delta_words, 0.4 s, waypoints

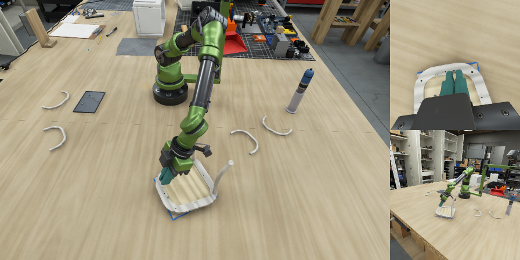R -72 590 335, -38 90 -20, -47 -1 88, 6. Camera 656, 3 73 68, 100 -3 0

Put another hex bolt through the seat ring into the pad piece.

R right 3 down 16 near 1 tipnear 1 tipright 1 close 6
